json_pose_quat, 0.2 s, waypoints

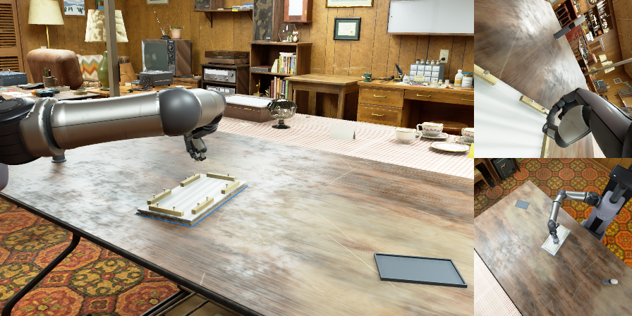R 558 -242 88, 21 -8 -98, 42 91 2, 0, tips 15 34 90, 16 45 91, 5 36 59, -8 34 53. Base. Camera -470 -853 438, 87 42 -27, 44 -90 1
{"arm": {"position": [0.558, -0.242, 0.088], "rotation": [0.110, 0.215, 0.970, -0.016], "gripper": 0.000, "thumb": [0.015, 0.034, 0.090], "index": [0.016, 0.045, 0.091], "middle": [0.005, 0.036, 0.059], "ring": [-0.008, 0.034, 0.053]}, "base": [0.000, 0.000, 0.000]}

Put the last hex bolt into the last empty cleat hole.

{"arm": {"position": [0.580, -0.244, 0.083], "rotation": [0.157, 0.301, 0.940, -0.044], "index": [0.016, 0.044, 0.091], "middle": [0.005, 0.036, 0.060]}}
